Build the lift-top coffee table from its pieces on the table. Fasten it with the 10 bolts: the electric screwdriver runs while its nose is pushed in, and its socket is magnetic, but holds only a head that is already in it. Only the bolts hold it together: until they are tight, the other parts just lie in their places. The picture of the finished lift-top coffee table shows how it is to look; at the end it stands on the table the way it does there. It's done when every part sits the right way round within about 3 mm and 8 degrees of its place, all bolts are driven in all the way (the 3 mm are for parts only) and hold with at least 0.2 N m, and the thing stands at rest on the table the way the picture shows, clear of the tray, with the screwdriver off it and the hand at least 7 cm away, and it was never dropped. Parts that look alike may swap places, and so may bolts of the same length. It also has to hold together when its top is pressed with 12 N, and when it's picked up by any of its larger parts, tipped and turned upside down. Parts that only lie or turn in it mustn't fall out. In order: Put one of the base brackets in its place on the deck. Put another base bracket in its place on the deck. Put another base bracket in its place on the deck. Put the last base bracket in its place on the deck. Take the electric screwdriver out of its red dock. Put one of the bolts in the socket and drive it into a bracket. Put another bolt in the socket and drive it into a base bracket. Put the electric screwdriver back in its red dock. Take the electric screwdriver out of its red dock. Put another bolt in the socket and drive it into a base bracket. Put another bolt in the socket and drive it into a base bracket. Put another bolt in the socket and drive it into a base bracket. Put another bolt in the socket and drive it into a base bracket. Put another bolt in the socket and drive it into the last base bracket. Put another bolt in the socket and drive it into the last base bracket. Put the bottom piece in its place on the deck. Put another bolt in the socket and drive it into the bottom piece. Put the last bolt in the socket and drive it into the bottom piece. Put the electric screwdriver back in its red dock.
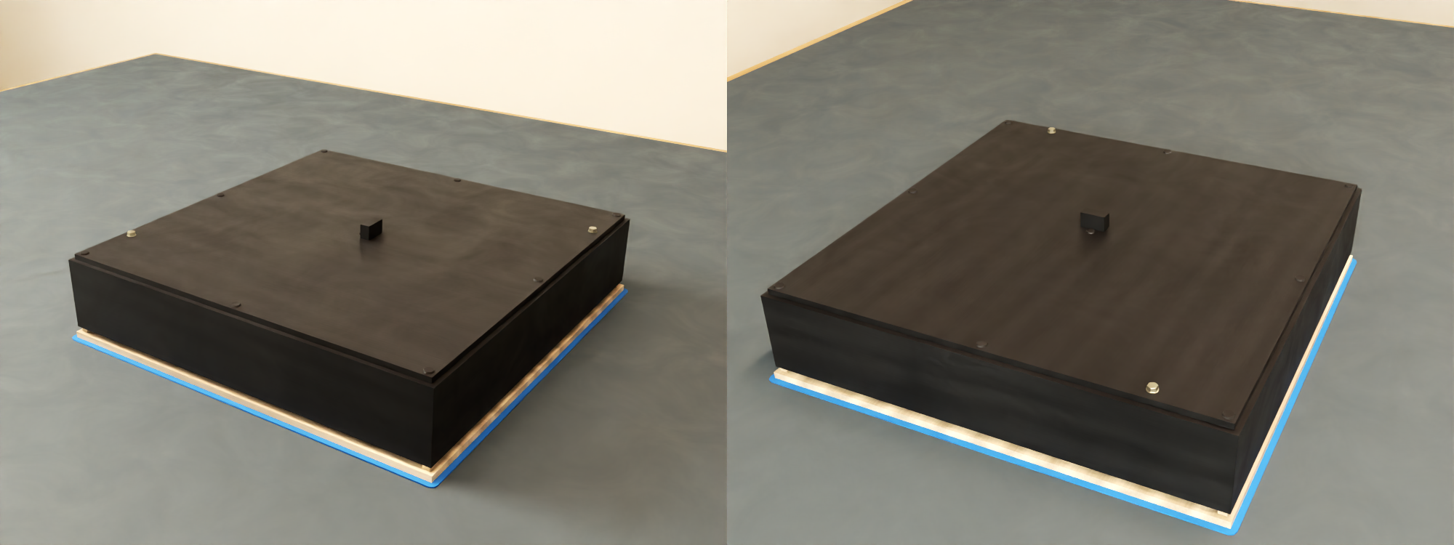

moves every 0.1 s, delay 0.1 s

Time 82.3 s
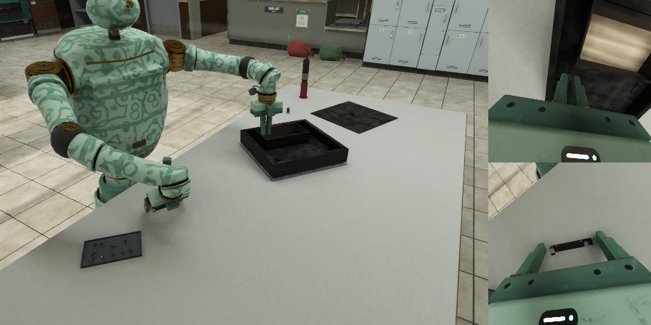C530 R438661463467576555585500552096e388597447 L521637542501600500593499538010e504592612

R499501501500500500460
R499501501500500500460
R499501501500500500460
R499501501500500500490
R499501501500500500490
R499501501500500500490
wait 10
R499501501497500498500
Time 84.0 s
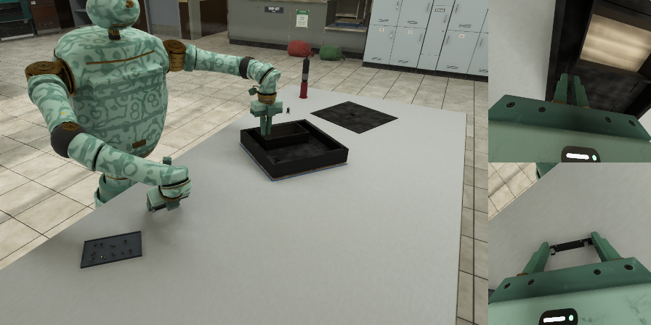C530 R438661463467576555585500552080e389597447 L521637542501600500593500538010e504592612

R499500501492500495500
R498500502486500492500e479496486
R498499502481500489500
R499498502478500486500
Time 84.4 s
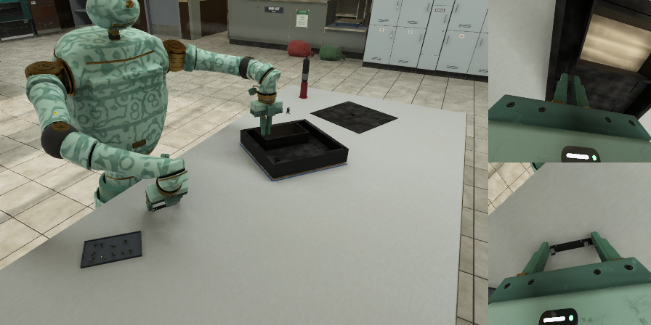C530 R437661463473585545585500552080e383595443 L521637542500600500593500538010e504592612

R499498501476499485500
R499499501476500485500
R499500501476500485500
R499501500475500485500
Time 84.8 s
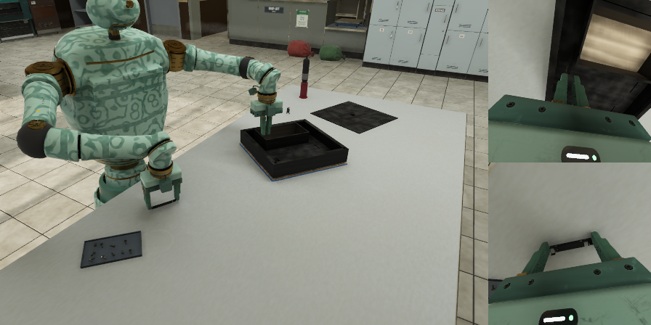C530 R437660464493599512585500552080e373591438 L521637542500600500593500538010e504592612

R499501500475500485500e495503499
R499499501475499484500
R499499501475499485500
R500499500477500486500
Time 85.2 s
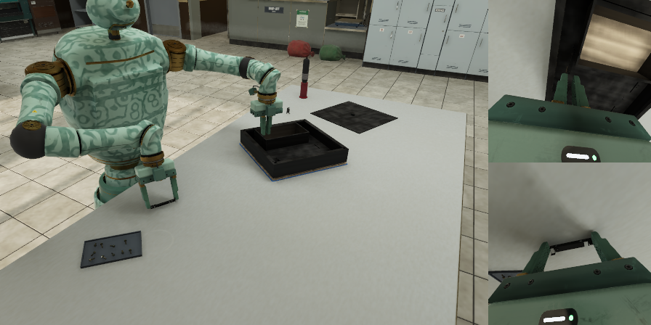C530 R437660464516595474585500553080e371592437 L521637542500600500593500538010e504592612

R501499500479500487500
R501499501484500489500
R500499501489500493516
hold
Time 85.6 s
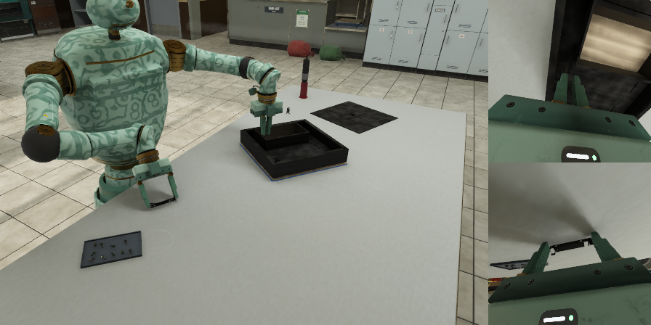C530 R437660465534578448585499553080e375596439 L521637542500600500593500538010e504592612

hold
R499500500500500500500
hold
hold
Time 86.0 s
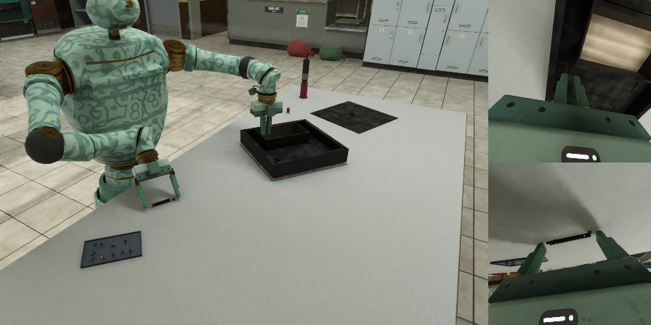C530 R437660464536575444585499553096e376597440 L521637542501600500593500538010e504592612

hold
R499497502
R498494503
R497490504
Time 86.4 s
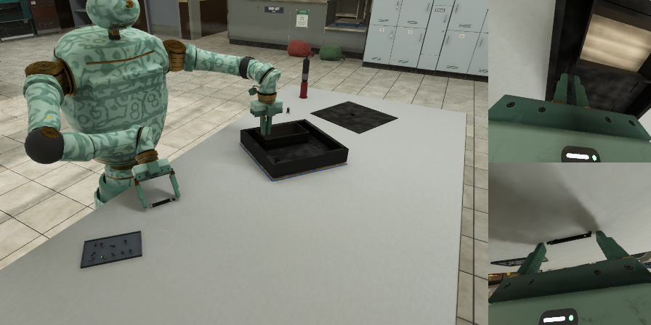C530 R437659465536575444585499553096e376597440 L521637542501600500593500538010e504592612

R497486505500498502500
R497485506500494506500
R498485505500490511460
R500487504501484515460
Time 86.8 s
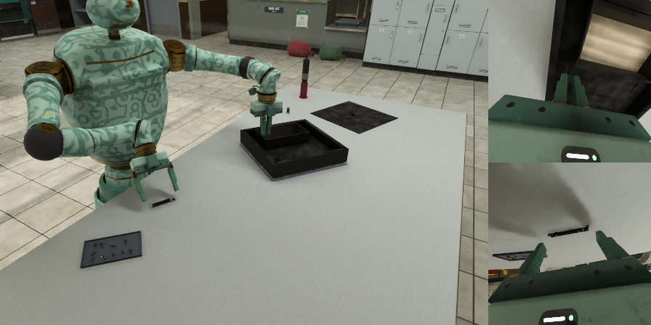C530 R435655467535576445583501556096e376594439 L521637542501600500593500538010e504592612

R501490502503479519460
R502491500503475521460
R503492500504473520500
R504492500505471519500
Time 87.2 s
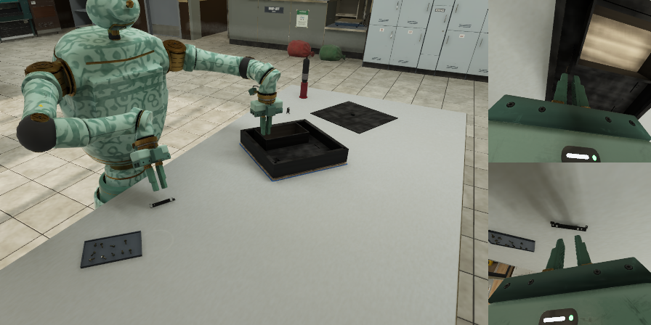C530 R436649468527586458558520579016e375587438 L521637542501600500593500538010e504592612

R503492499506470518500
R503492499507469517500
R503492500507469516500
R503492500508469514500
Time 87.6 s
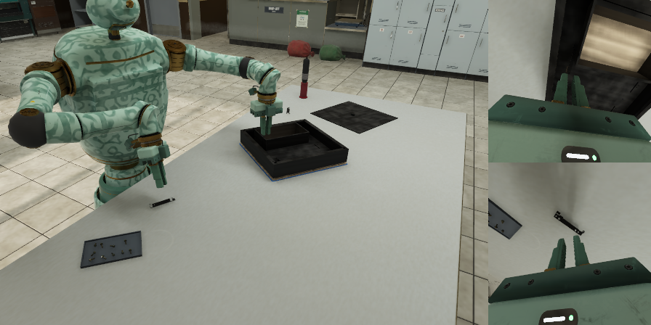C530 R438646468517596476510522597016e373583436 L521637542501600500593500538010e504592612

R503492500509469512500
R502493500509473509500
R502494500508477507500
R501495500505483504500
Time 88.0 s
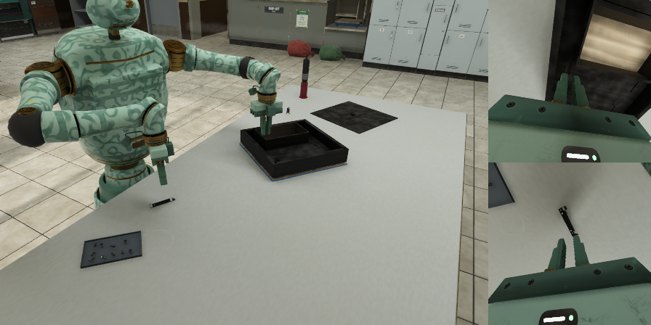C530 R439643468505600494464507593016e373583436 L521637542501600500593499538010e504592612

R500497500503490502500
R500498500502496501500
hold
hold
